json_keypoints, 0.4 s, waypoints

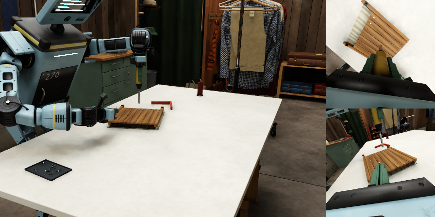R 503 -48 872, -3 99 -15, 100 3 0, 2. L 516 156 999, 0 0 -100, 68 -73 0, 34. Base. Camera 1361 -1259 1328, -43 86 -29, 89 45 2
{"right": {"points": [506.4, -166.7, 890.6, 491.9, -48.5, 872.1, 513.7, -47.8, 872.1]}, "left": {"points": [515.9, 156.1, 1118.5, 534.2, 136.0, 998.6, 497.3, 175.4, 998.5]}, "base": [0.0, 0.0, 0.000]}

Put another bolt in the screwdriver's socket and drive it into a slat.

{"right": {"points": [506.1, -166.9, 890.6, 492.3, -48.7, 872.0, 512.7, -48.1, 872.0]}, "left": {"points": [508.4, 65.9, 1147.3, 523.0, 48.0, 1027.4, 493.4, 81.3, 1027.1]}, "base": [0.0, -0.1, 0.000]}
